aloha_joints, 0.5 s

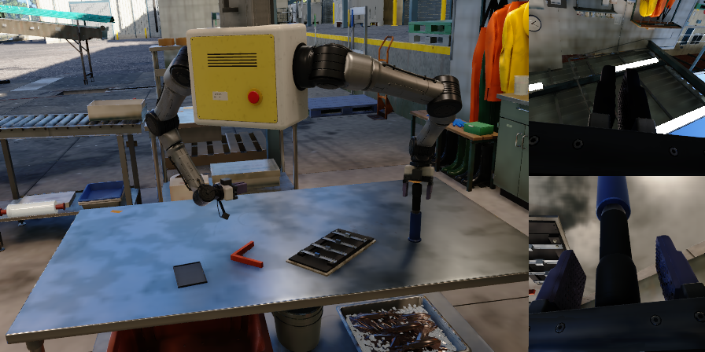R joints 67 49 -112 74 93 -61 25, 462 -405 181, -25 0 -97, -1 -100 0, 70. L joints 40 49 -123 90 -89 -73 -31, 351 256 169, 87 -49 -4, 50 87 0, 8. Torso joints 581. Base. Camera -1269 -712 819, 84 45 -31, 46 -89 -5
[0.690, 0.850, -2.152, 1.578, -1.561, -1.279, -0.540, 0.08, 1.173, 0.862, -1.952, 1.295, 1.619, -1.071, 0.442, 0.75, 0.581, 0.000, 0.000, 0.000]

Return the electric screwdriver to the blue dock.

[0.693, 0.853, -2.153, 1.582, -1.561, -1.276, -0.542, 0.10, 1.287, 0.939, -1.967, 1.435, 1.617, -1.150, 0.494, 0.75, 0.581, 0.000, 0.000, 0.000]
